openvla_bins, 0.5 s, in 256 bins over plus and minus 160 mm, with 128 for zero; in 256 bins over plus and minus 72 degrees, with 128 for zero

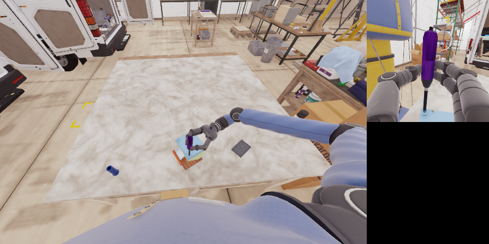R 42 124 675, -81 47 -36, -59 -63 50, 23, tips 0 -24 176, 15 23 177, -15 22 178. Base. Head -4 51. Camera 951, 0 -62 -78

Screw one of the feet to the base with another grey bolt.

128 130 131 128 128 128 15 128 128 128 128 128 128 128 128 128 128 128 128 128 128
